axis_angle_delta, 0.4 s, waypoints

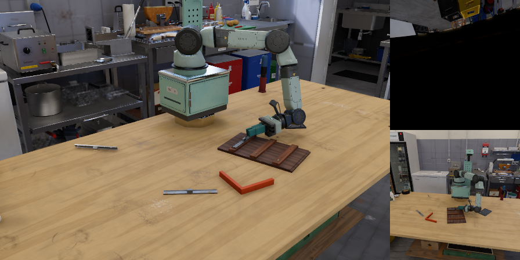R 331 14 43, -29 -95 -15, 96 -29 2, 5. Camera 1220 -1065 647, -69 60 -40, 66 75 0

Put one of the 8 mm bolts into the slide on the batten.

position: 0.0 0.0 -0.2; gripper: 0.5
